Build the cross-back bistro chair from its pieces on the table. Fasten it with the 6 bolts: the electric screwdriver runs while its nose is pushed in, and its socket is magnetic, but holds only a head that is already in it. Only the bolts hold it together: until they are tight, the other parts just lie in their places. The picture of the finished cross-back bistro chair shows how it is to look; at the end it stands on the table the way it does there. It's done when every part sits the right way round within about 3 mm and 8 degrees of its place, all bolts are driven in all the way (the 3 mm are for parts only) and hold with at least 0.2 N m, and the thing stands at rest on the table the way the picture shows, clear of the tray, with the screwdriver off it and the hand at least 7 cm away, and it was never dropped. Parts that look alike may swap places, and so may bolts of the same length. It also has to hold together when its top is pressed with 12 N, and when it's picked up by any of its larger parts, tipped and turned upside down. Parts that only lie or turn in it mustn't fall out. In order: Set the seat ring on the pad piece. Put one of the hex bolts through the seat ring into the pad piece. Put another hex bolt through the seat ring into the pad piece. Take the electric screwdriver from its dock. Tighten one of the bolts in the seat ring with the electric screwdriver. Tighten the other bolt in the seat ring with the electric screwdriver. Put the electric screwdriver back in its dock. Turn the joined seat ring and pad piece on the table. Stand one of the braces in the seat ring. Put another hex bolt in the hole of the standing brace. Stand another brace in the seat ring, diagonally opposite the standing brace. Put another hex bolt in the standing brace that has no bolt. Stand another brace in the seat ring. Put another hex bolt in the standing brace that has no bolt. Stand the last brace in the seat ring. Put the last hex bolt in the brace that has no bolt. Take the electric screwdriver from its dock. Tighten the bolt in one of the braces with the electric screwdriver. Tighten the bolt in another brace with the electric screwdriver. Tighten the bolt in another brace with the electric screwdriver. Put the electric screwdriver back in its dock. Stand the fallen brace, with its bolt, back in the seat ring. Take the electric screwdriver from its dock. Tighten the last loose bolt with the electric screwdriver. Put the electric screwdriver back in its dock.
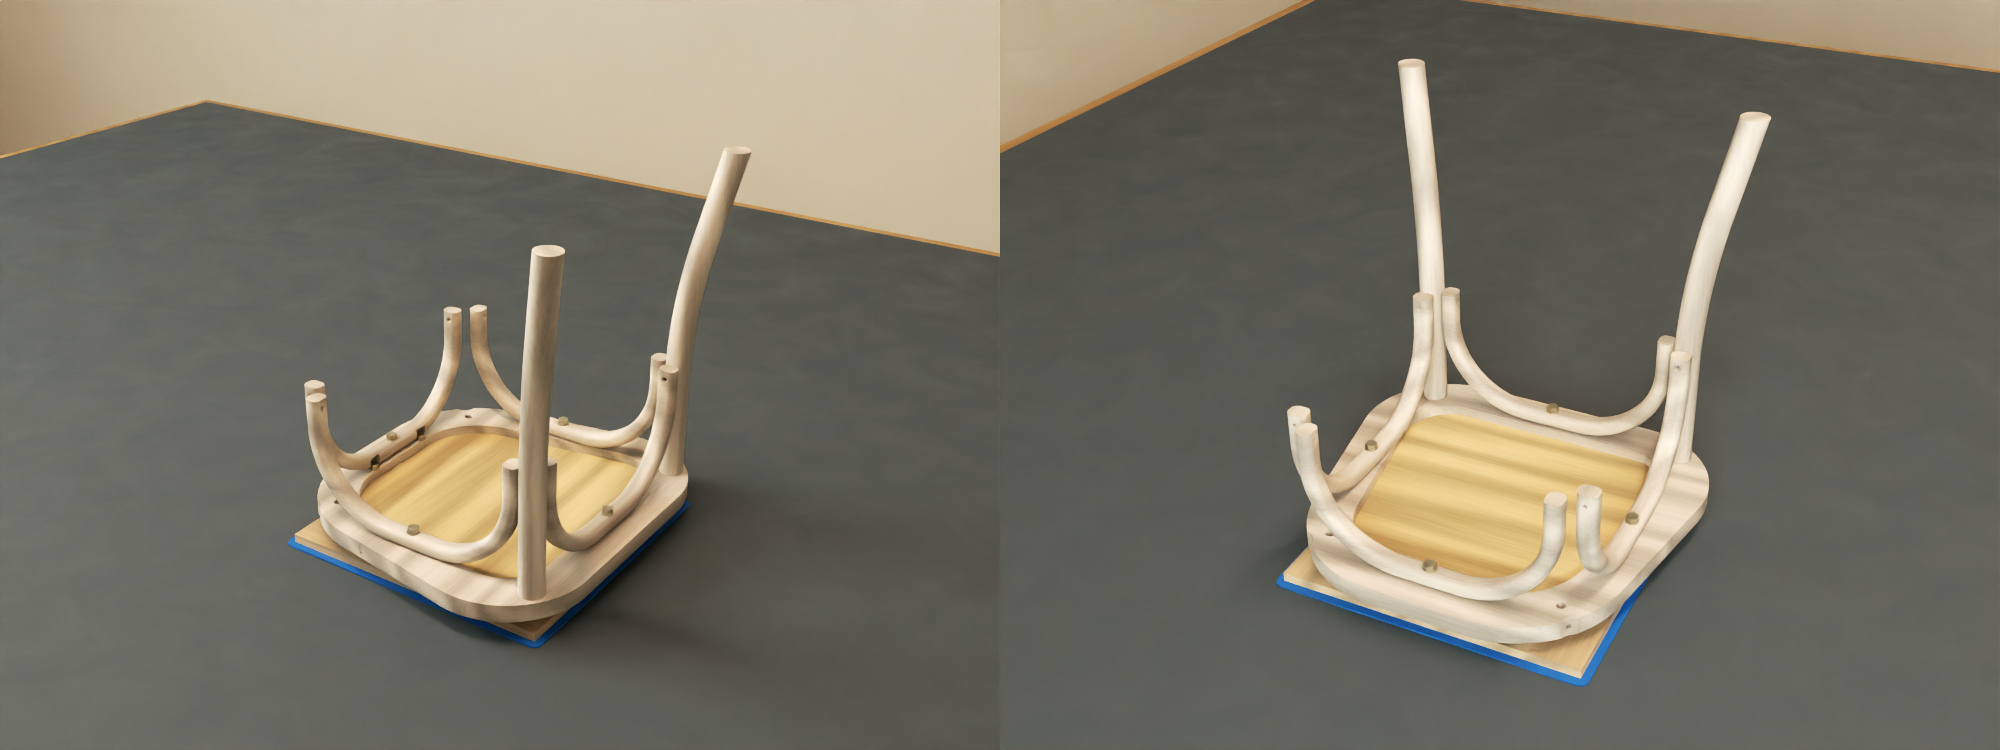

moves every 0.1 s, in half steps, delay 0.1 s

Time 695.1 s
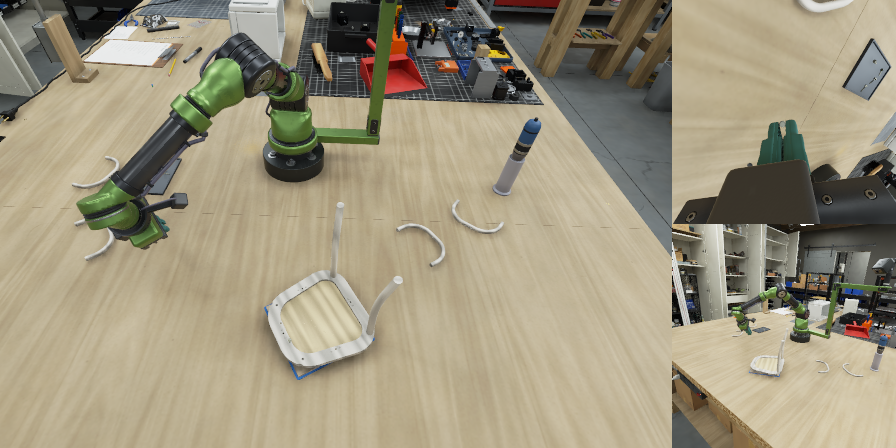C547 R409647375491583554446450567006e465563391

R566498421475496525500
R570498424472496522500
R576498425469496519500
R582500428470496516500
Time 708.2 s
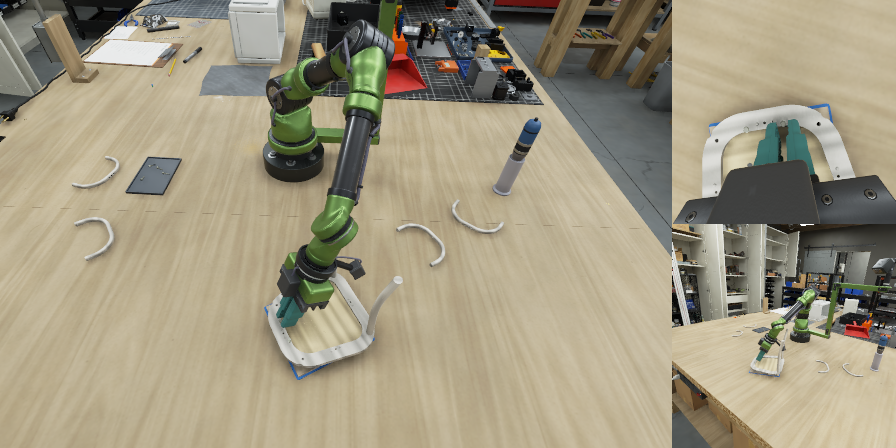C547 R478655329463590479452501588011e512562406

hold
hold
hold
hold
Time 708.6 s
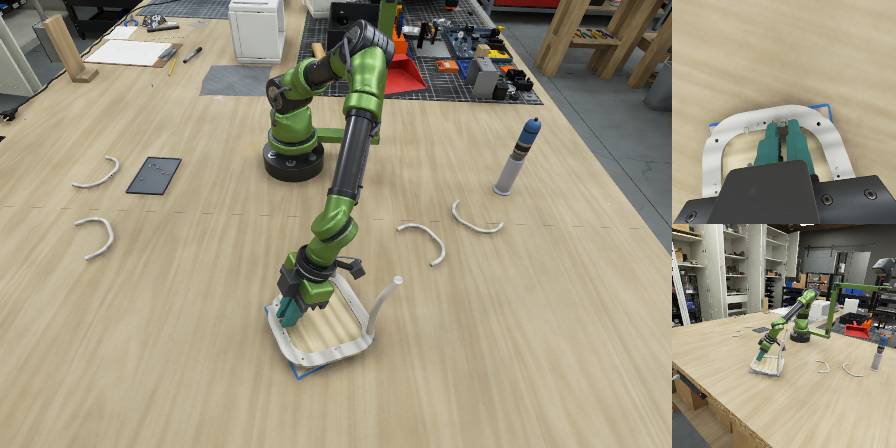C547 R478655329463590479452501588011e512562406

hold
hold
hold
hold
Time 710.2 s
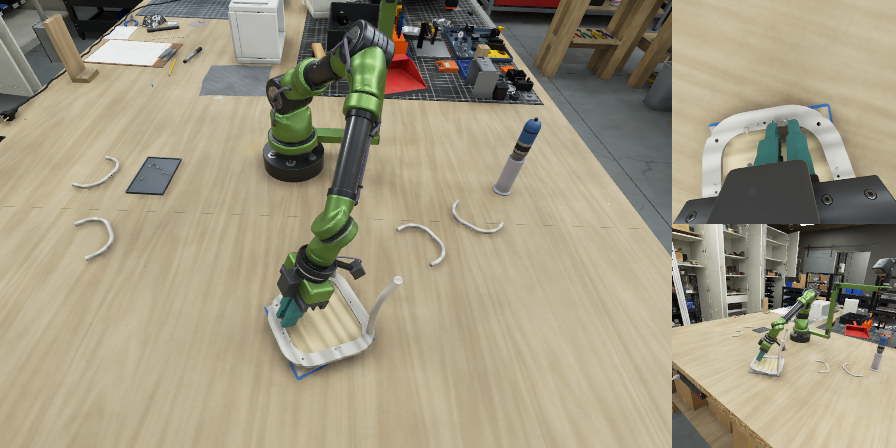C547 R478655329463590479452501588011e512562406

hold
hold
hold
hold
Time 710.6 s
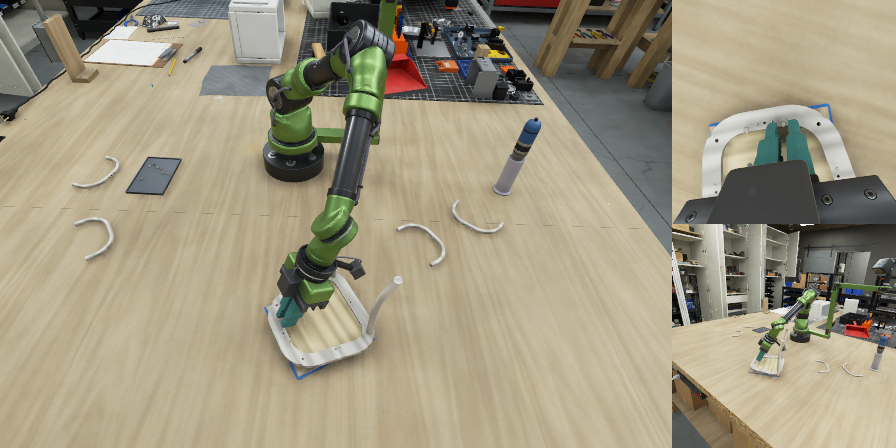C547 R478655329463590479452501588011e512562406

hold
hold
hold
hold
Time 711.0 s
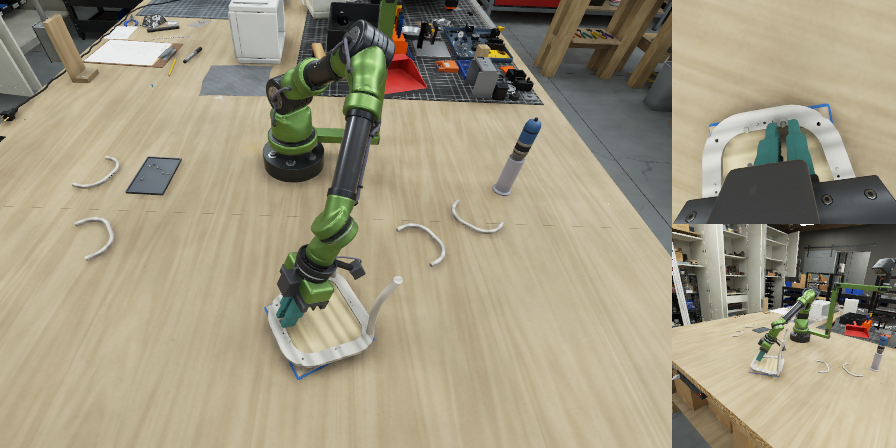C547 R478655329463590479452501588011e512562406

hold
hold
hold
hold
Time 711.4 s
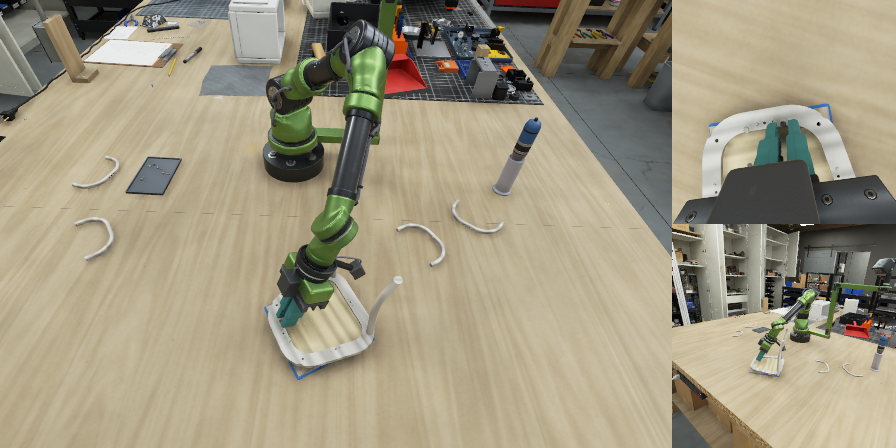C547 R478655329463590479452501588011e512562406

hold
hold
hold
hold
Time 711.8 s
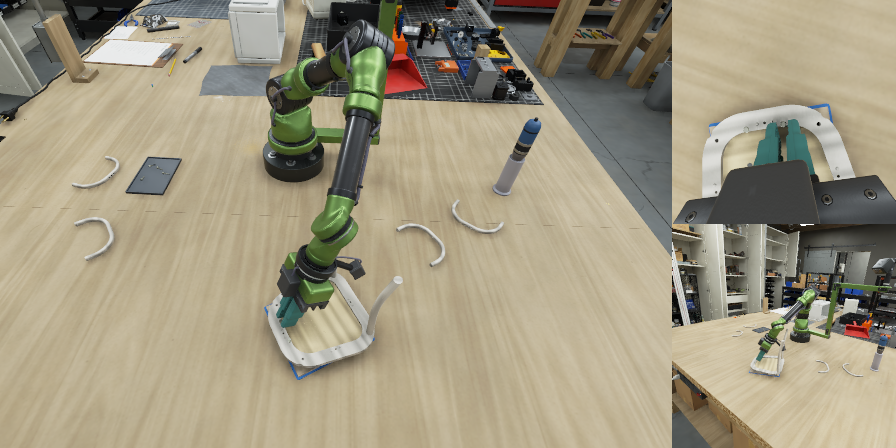C547 R478655329463590479452501588011e512562406

hold
hold
hold
hold
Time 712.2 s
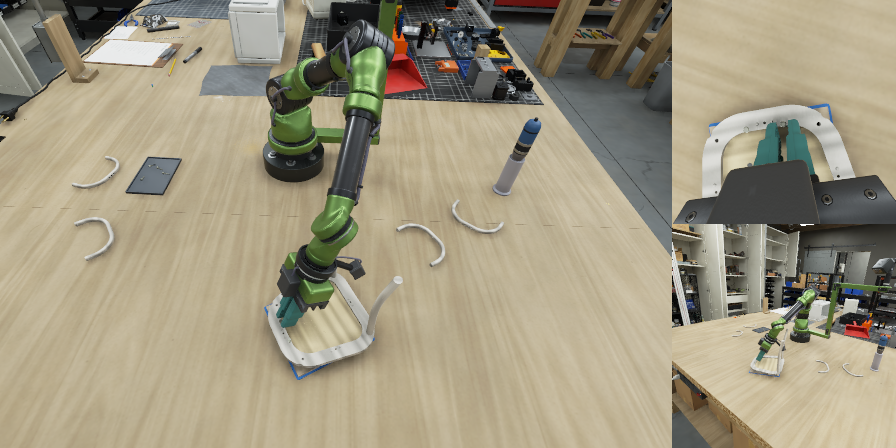C547 R478655329463590479452501588011e512562406

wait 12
R501496502
R504482502
R509462506
R520440513
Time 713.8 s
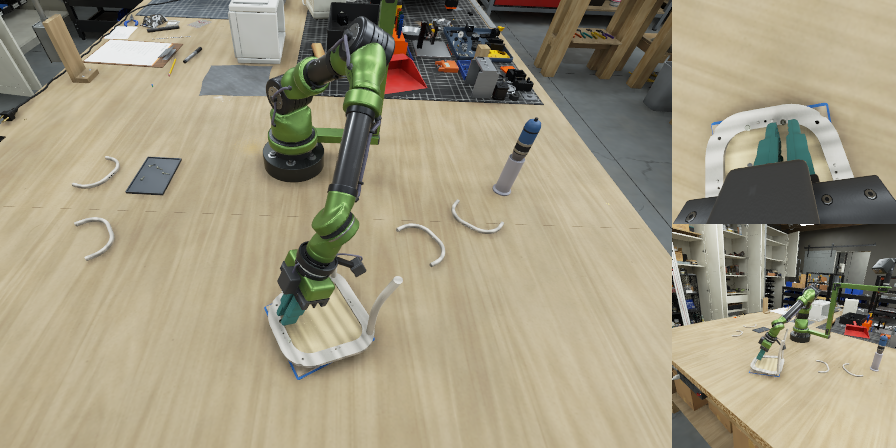C547 R479652329463590479452501588011e512561407

R529422520500500500540
R540410522502498499540
R550410523503494501540
R566424520504482500540e480462540
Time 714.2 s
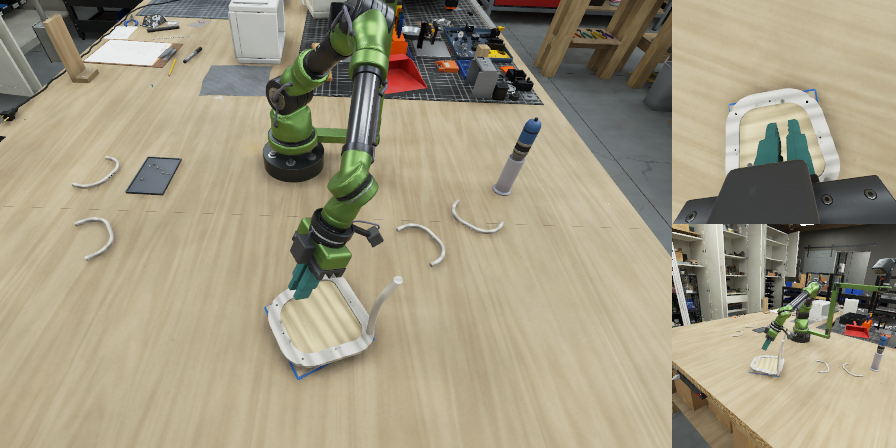C547 R486635333464591478451501587017e511553416

R579442514506472499531e469464529
R580462512506466499500
R574482513508464497500e484484512
R571490515508462497500
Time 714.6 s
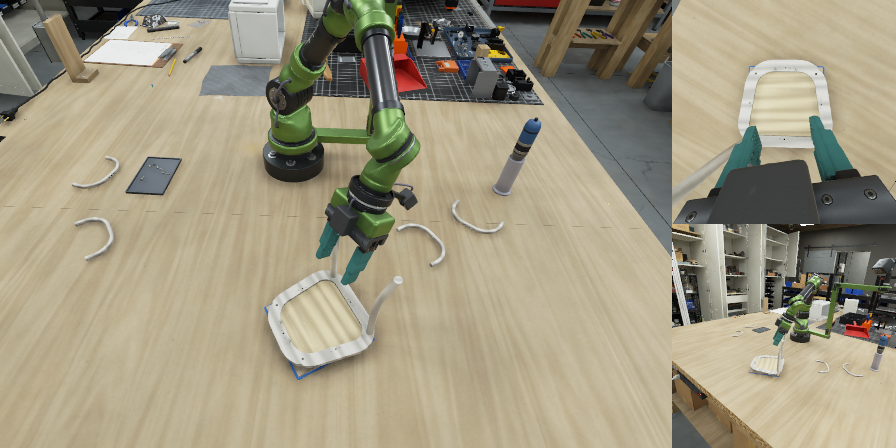C547 R503623337469592475433498574056e507546423

R564488517506462499500
R566490520506462499500
R565492521508462497500e488490507
R562492520506462499500e480490503
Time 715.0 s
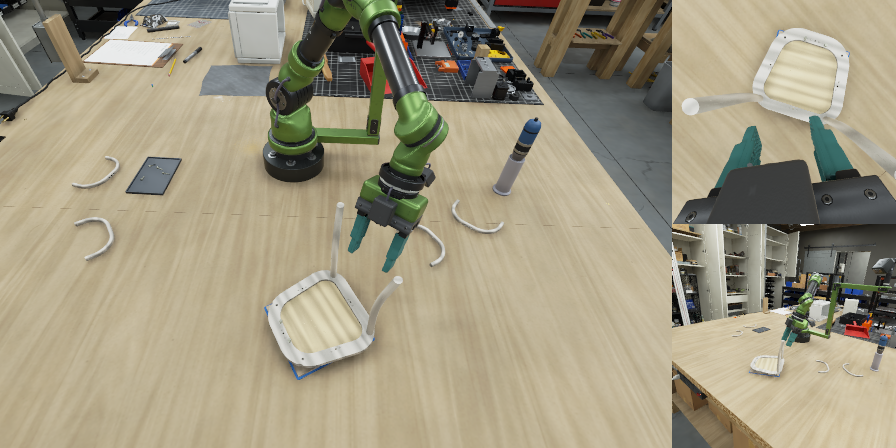C547 R517621341478593472415496552056e505543426

R559492522506462499500
R559492522506462499500
R559492522506462499500
R559490522503462498500
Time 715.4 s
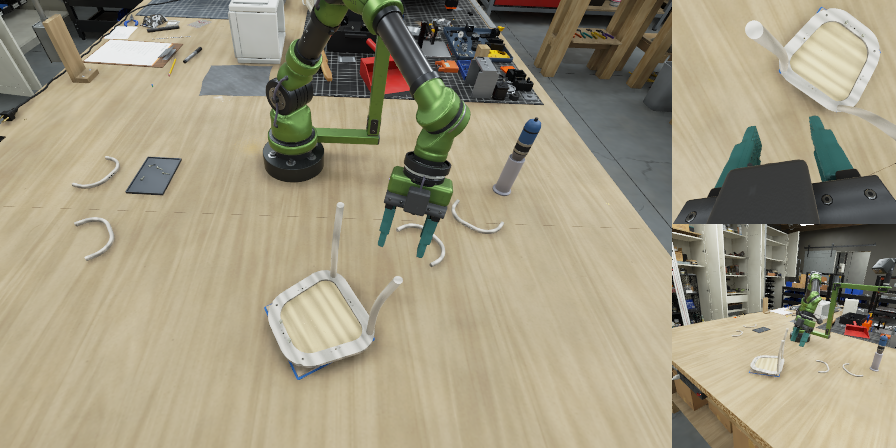C547 R530619346487595471403495525056e503542427

R560490524503462498500
R560492529504462500500
R560492529504464500500
R560490529503462498500
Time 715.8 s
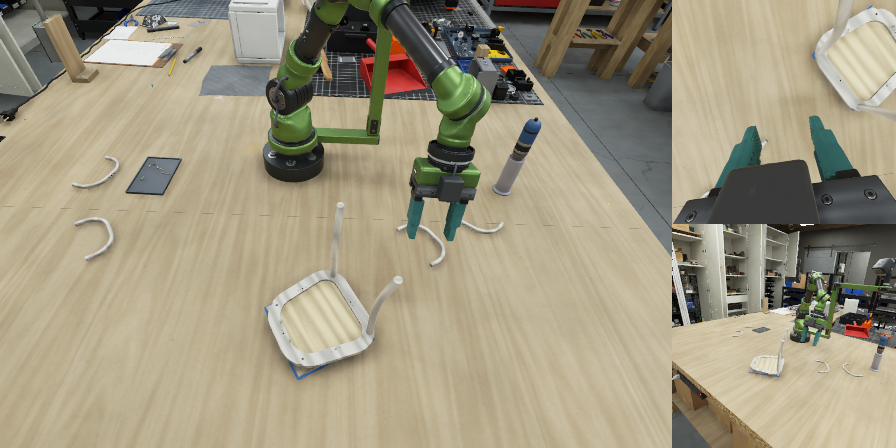C547 R543617351496596472400495496056e502541429

R559490531503462498500
R557488535503462498500
R555490536503462498500
R557488535502462499500
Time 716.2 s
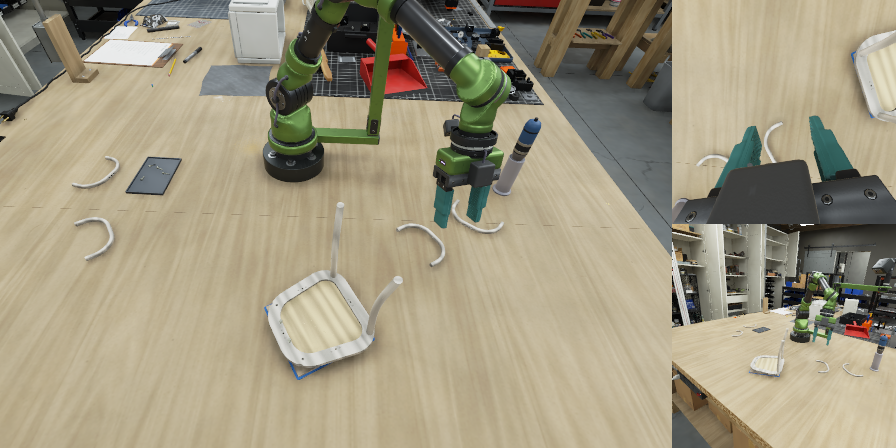C547 R556615359505597475405497468056e503541430

R558488537502462499500
R558488540502462499500
R557490542503462498500
R556490545503462498500e500504493
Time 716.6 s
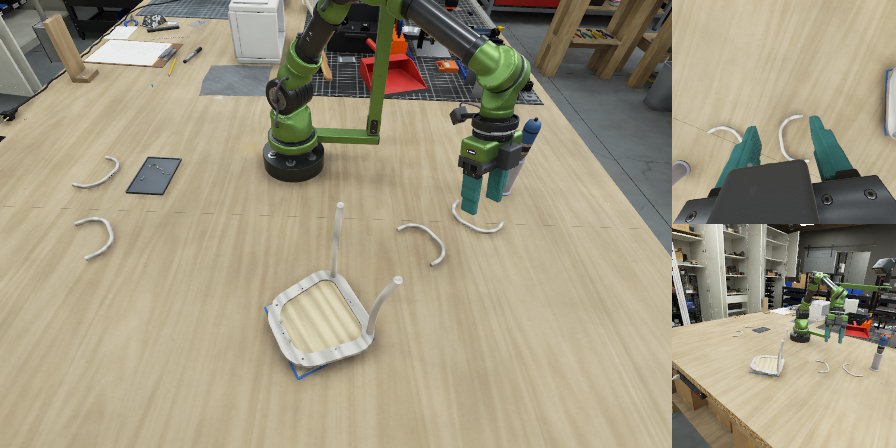C547 R568612367513597478419498442056e504541430

R553488545501462497500
R552488546501462497500
R550490551501462497500
R549490552501462497500
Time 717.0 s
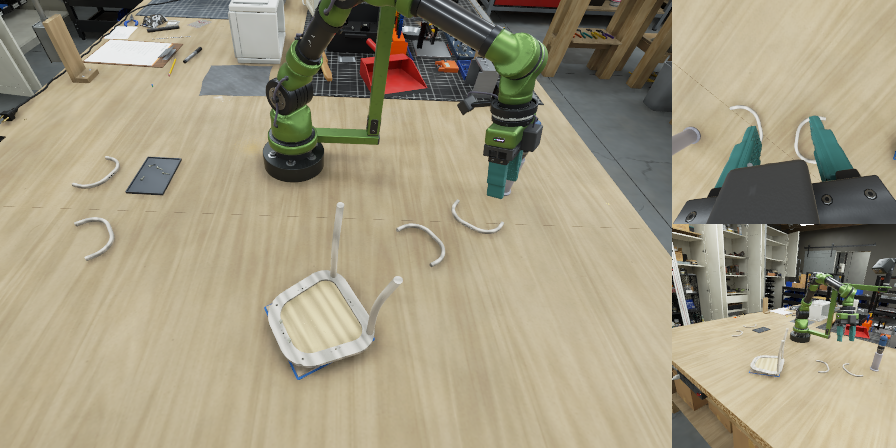C547 R580610377520597485439500421056e505542429

R549488552501462497500
R547490553501462497500
R547490553501462497500
R547490553500462496500
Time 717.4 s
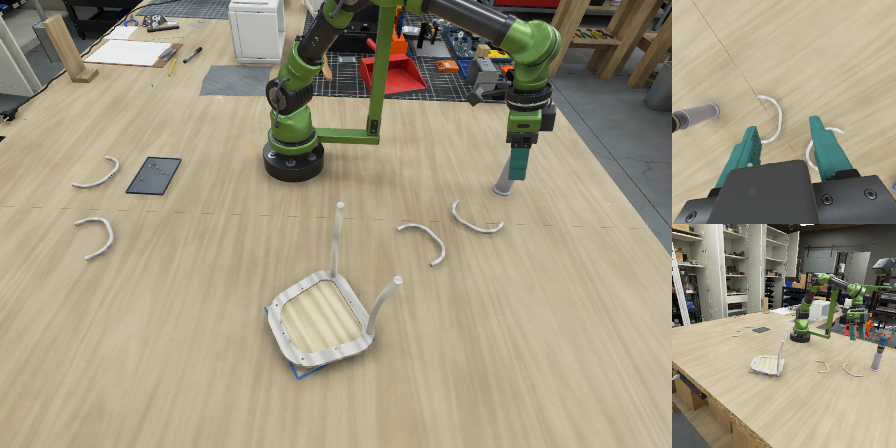C547 R591608389525596491464501407056e508543430

R545490554500462496500e510510489
R545488557501462494500
R543488558501462494500
R542490561500462496500
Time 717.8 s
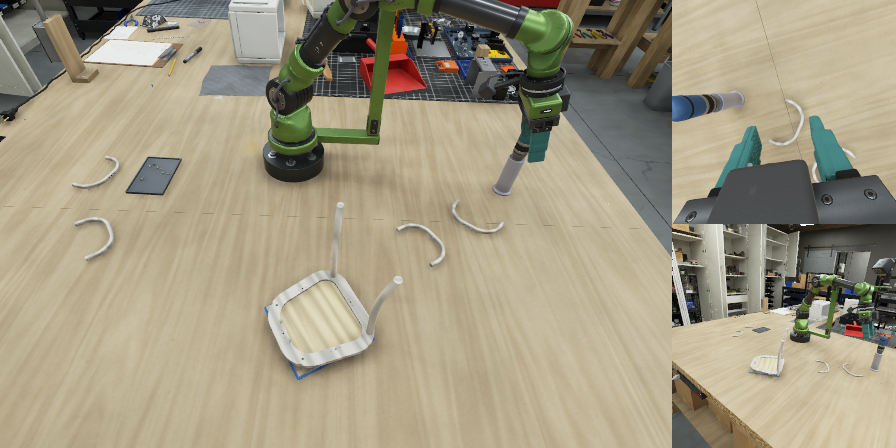C547 R600605401530595500492502400056e510545428

R541490559500462496500e518516491
R539490563500462496500
R538488568501462494500e520518495
R539488577500462493500
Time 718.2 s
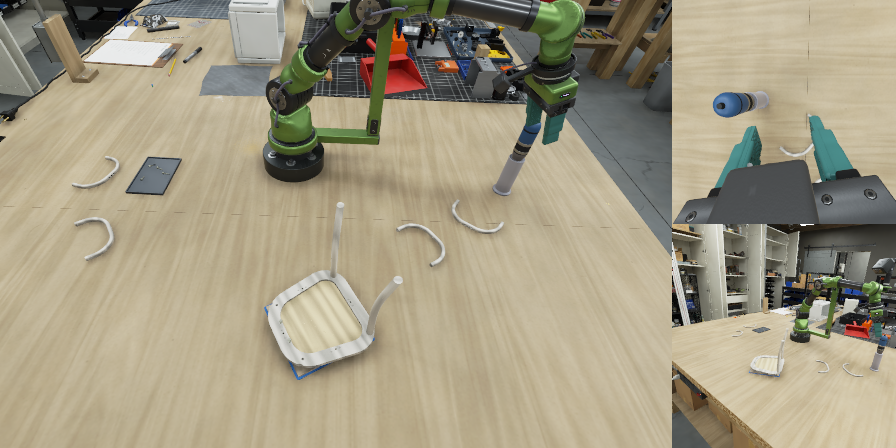C547 R609603415532594508521502402056e515549427

R533492576500466493500e521518496
R526496573500470496500
R516502556500476496500
R510512536501484497500
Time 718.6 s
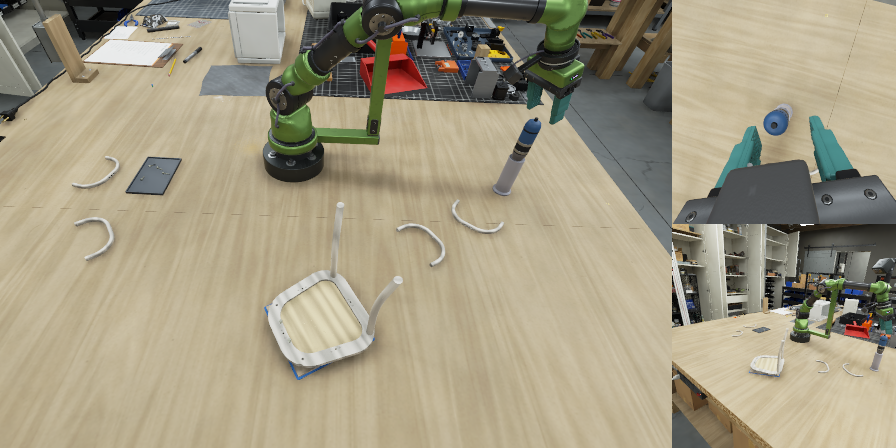C547 R616601431532593516545500410056e520552428

R506520513
R503516505502498499500
R501508502
R500504500
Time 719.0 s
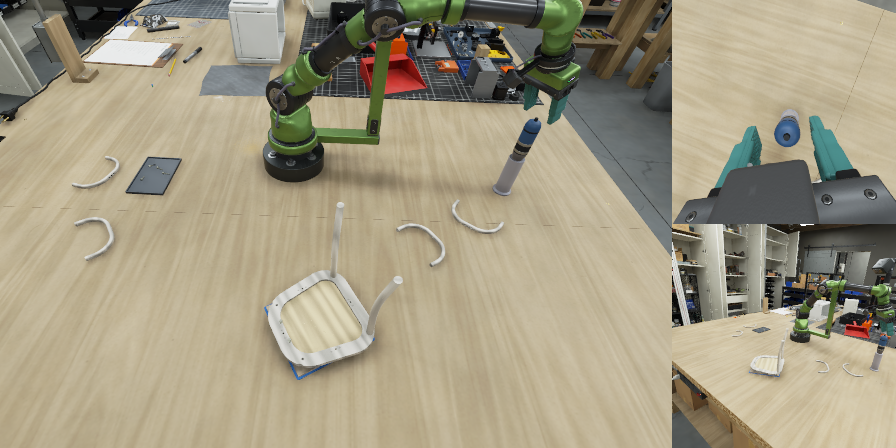C547 R617604434533593518549500413056e521553428

hold
hold
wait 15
R500502500
R500512500
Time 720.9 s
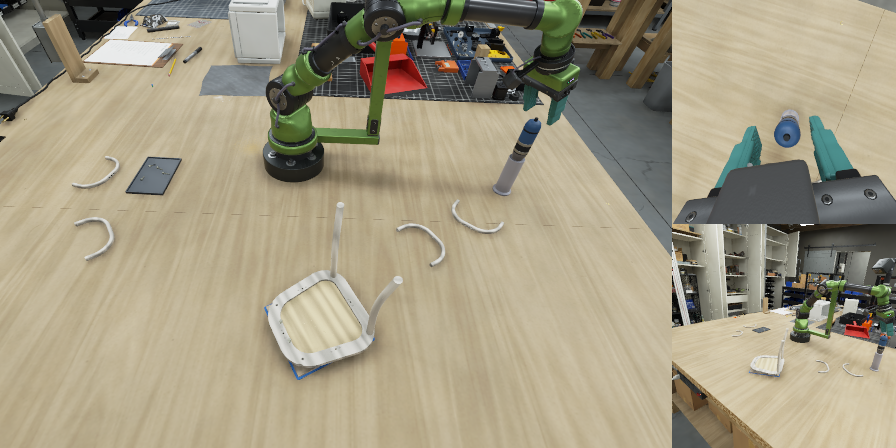C547 R617605434533593519549500413056e521553428

R501522502
R501532502
R502538499
R502544499
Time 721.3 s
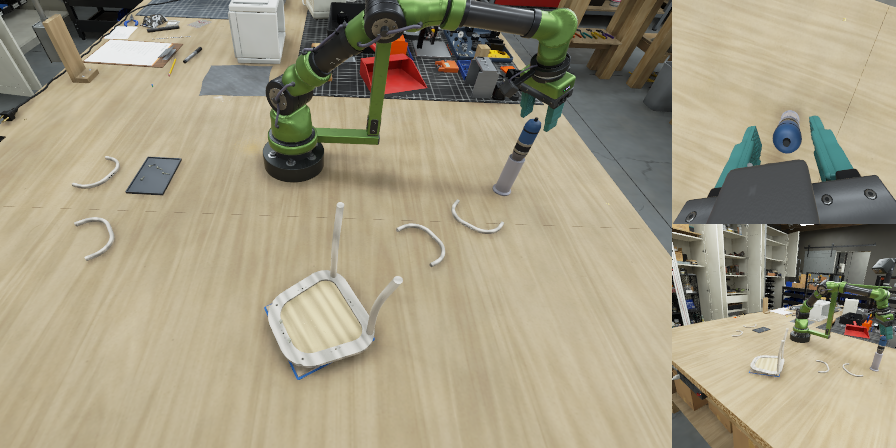C547 R617610434533593518549500413056e521554427

R503544501
R501540502
R498534501
R500528500
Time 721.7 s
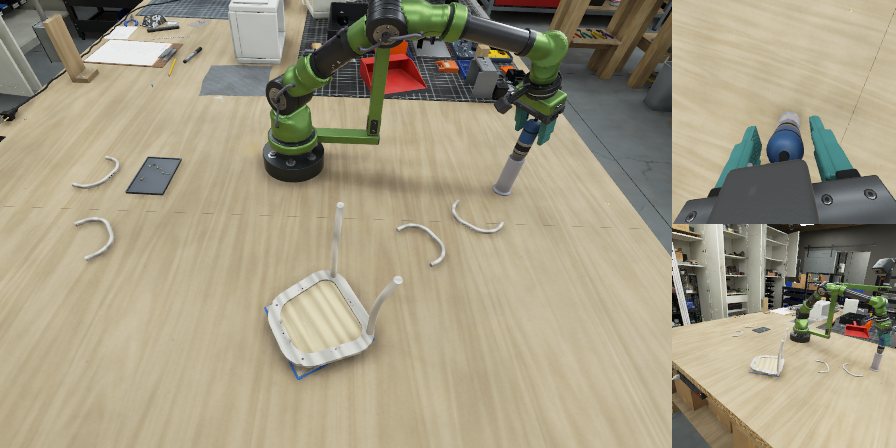C547 R617619434533593519549500413056e522556425

R500522500
R500516500
R500512500
R500508500
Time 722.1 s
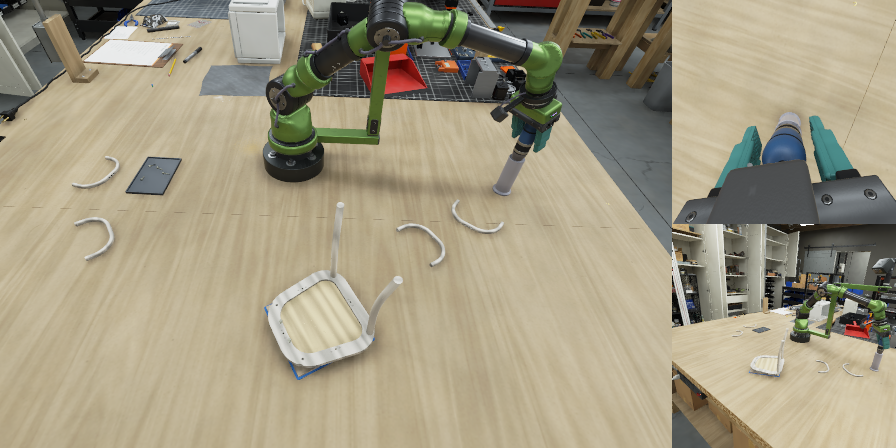C547 R617624434533593519549500413056e522557424

R500504500e499504494
hold
hold
R499500503500500500460
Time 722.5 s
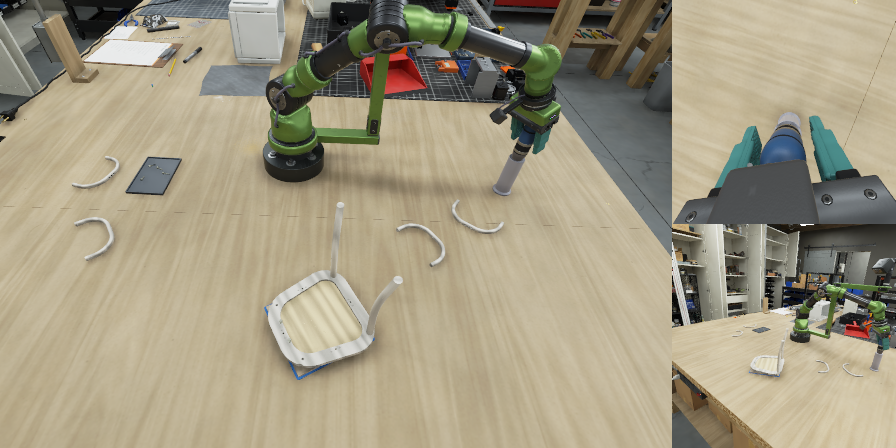C547 R617625434533593518549500413056e522557423

R501500502500500500460
R500500500500500500460
R499500498500500500460
R500500500500500500490
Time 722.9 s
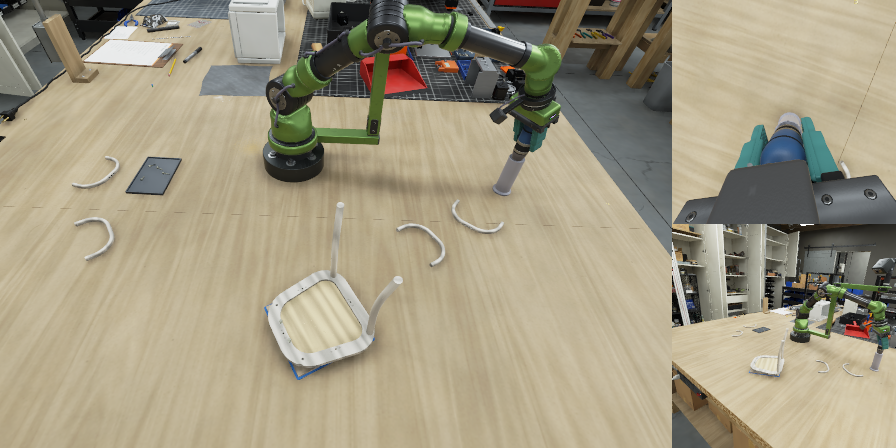C547 R617625434533593518549500413039e522557424

R500500500498500501490
R500500500498500501490
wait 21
R499498498
R499484498
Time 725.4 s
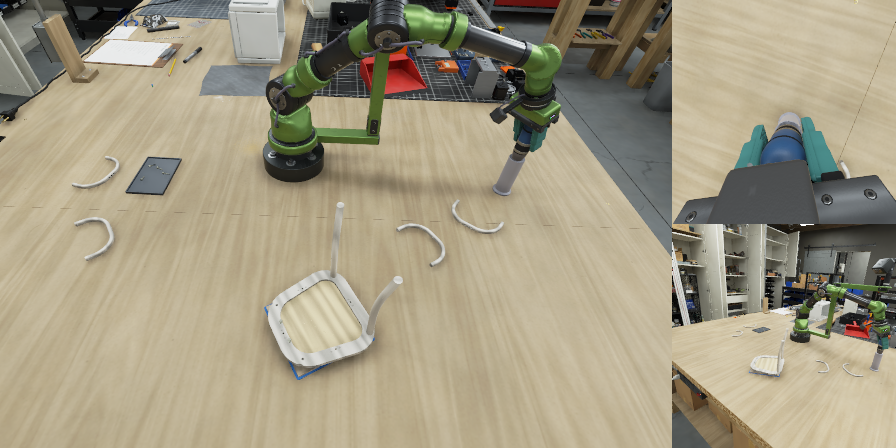C547 R617625434533593518549500413039e522557424

R499466498
R501438497
R502416499
R501402502
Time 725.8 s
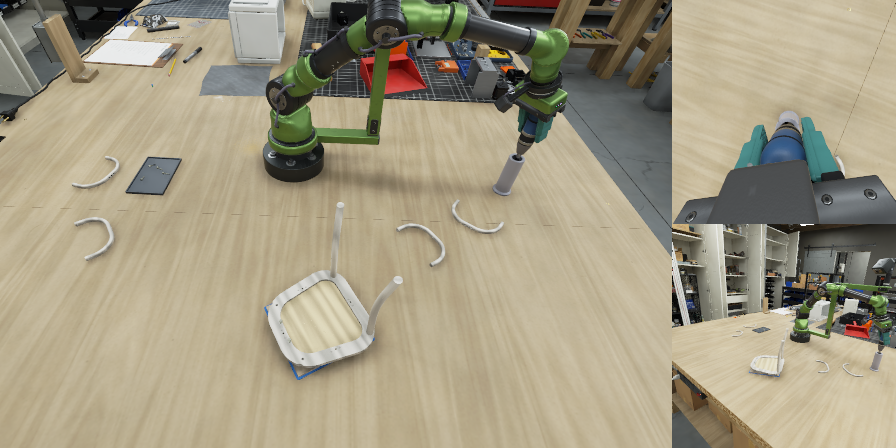C547 R617615433532593518549500413039e522556425

R498402501e497494507
R482416486502504499500
R461438468502512499500
R441466454500520500500
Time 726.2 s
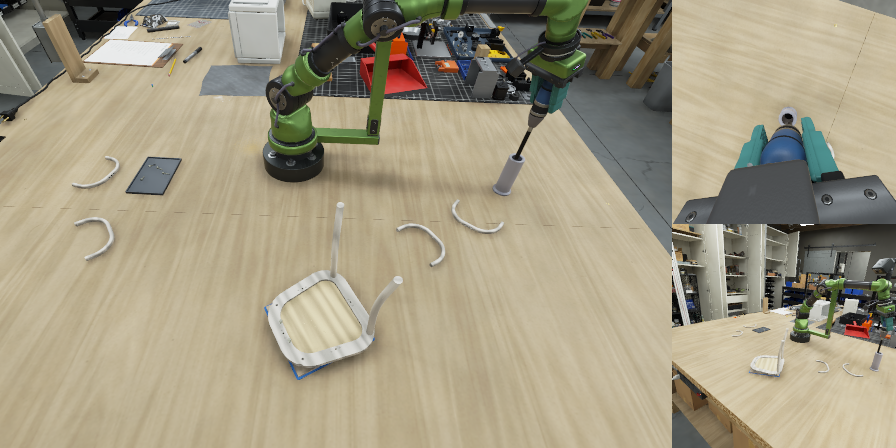C547 R615596431533593517547500412039e520553427

R425492440498526501500
R418506433498528501500
R417510434501530502500
R417510434501532502500
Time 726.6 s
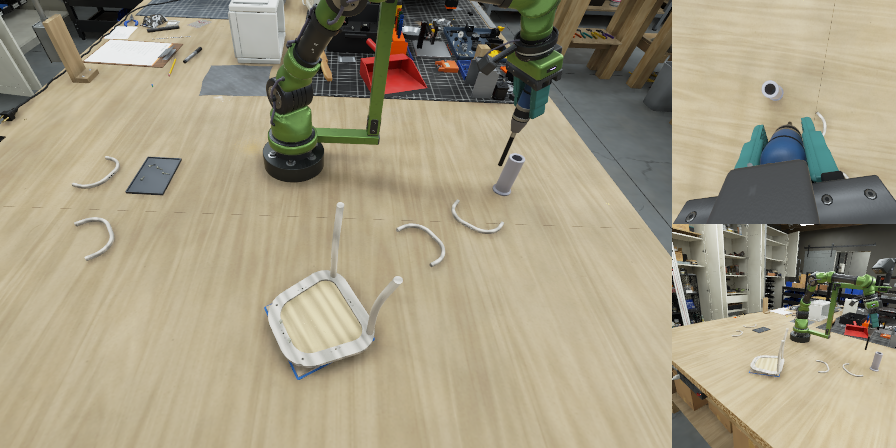C547 R598595419536593510529499404039e504543426

R418508433498534501500
R416508432498534501500
R413510432501534502500
R413510432501534502500
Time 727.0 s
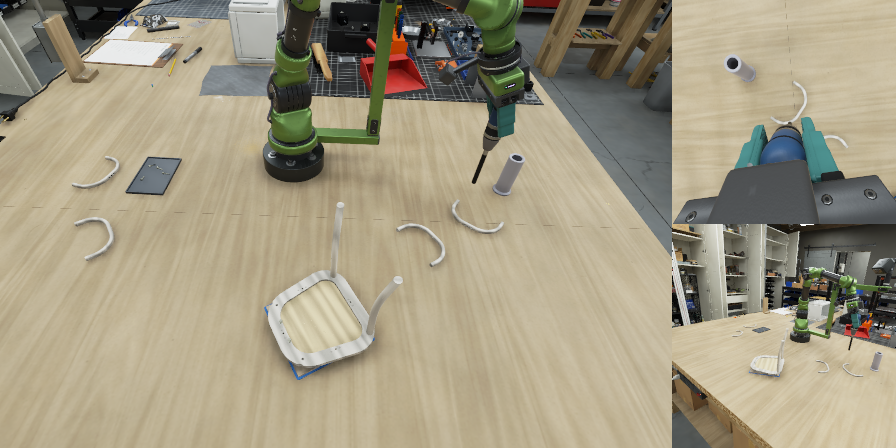C547 R580597404537593501504499400039e489535432

R416508432499532503500
R414508433499532503500
R415508435500532500500
R415508435500532500500
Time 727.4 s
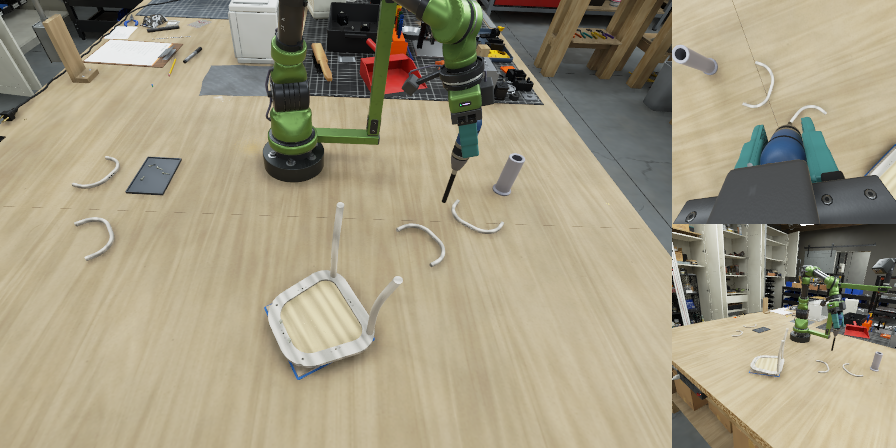C547 R561600389536593492479499402039e481532439

R415510435500532500500
R418510436500532500500
R418508433499532503500
R418508433499532503500
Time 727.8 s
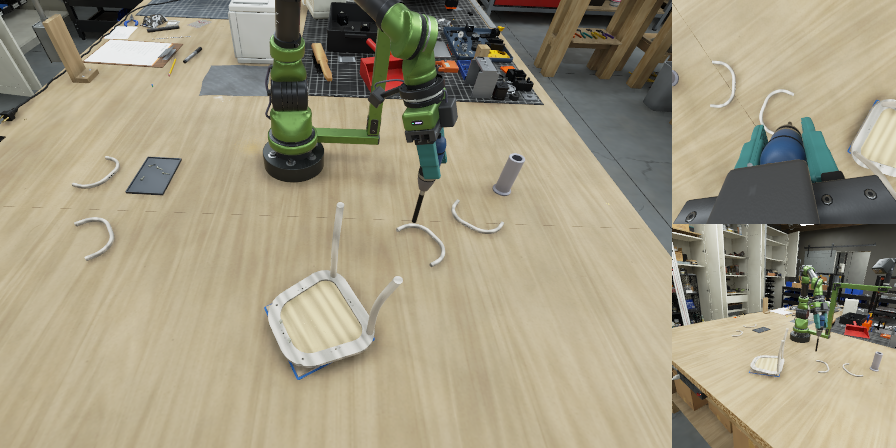C547 R543602375533593483456500410039e477531443

R417512434500532500500
R415512435500534500500
R415508435500534500500
R417506434500534500500
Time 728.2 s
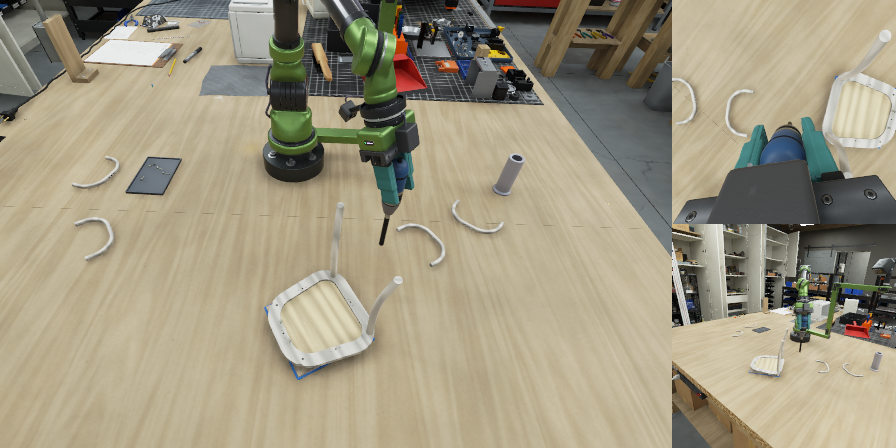C547 R525605360527593476435500424039e475531442

R417508434498534501500
R415508435498534501500
R413506436500532500500
R412506434500532500500
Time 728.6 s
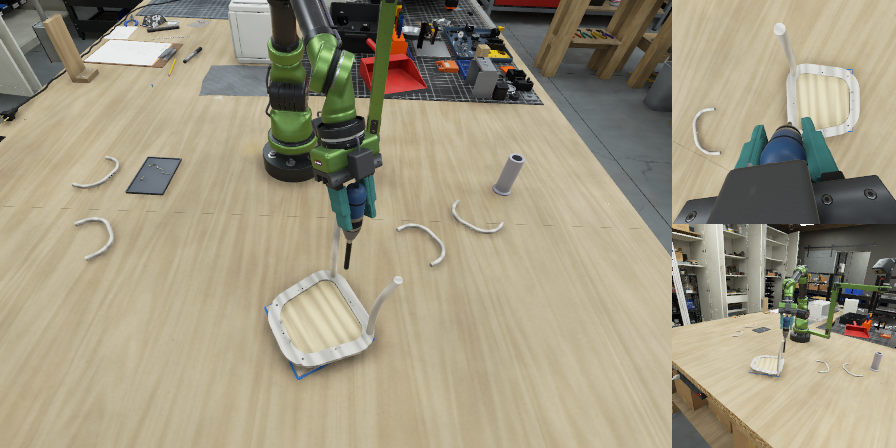C547 R507607346520593470418499443039e473532436

R415508435498532501500
R416508437498530501500
R420508439499528498500
R430510447499524498500
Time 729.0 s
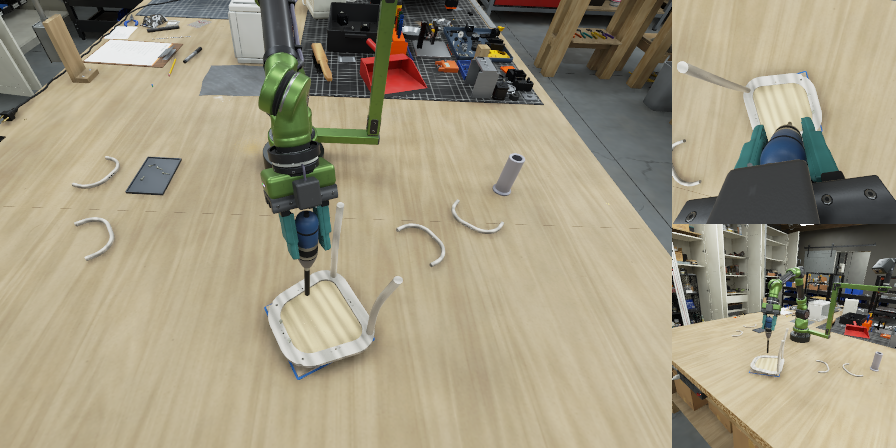C547 R488609332513593466407499463039e471535427

R443514458498518501500
R465516474498510501500
R484518489500504500500
R495514496500502500500
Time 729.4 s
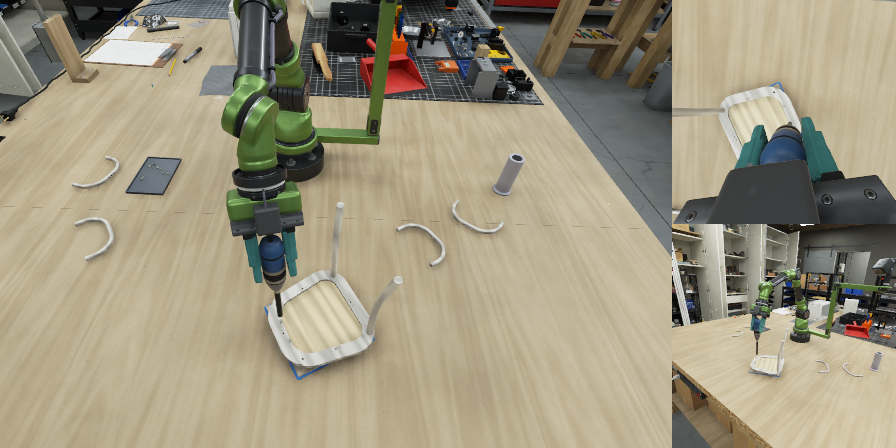C547 R478612324509593464403499474039e468538420

R499508498
R500502500
hold
hold
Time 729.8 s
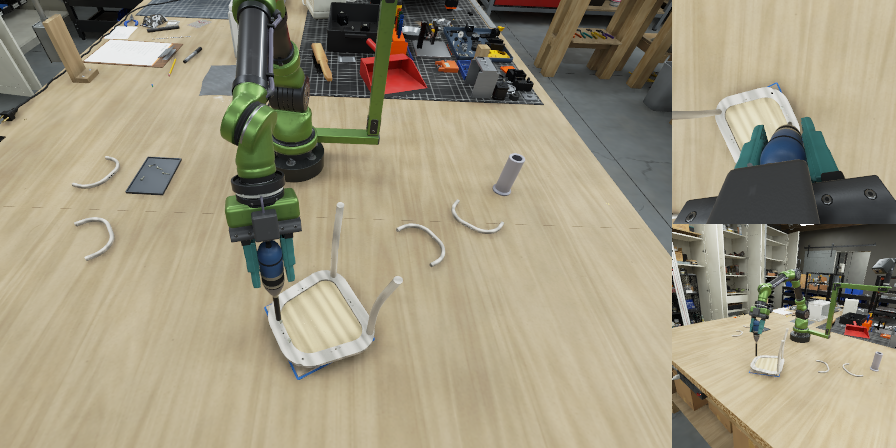C547 R477614324509593464403499475039e468539419

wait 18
R500504504
R501508506
R501508506
R503508505
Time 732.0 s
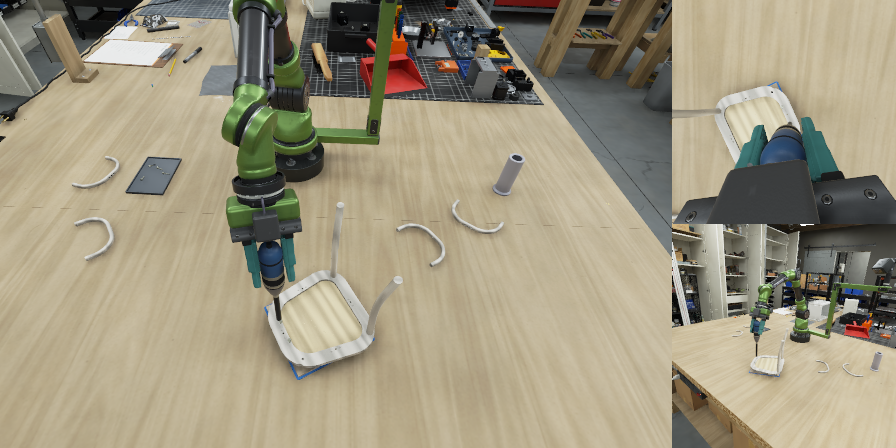C547 R477615324509593464403499475039e468539419

R501508502
R501508502
R501506502
R500504500
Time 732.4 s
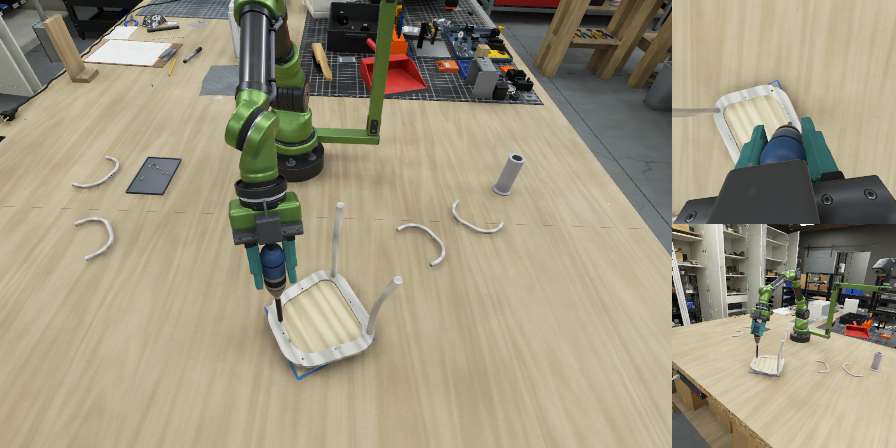C547 R478617325509593464403499475039e468539419

hold
hold
hold
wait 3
R501504502
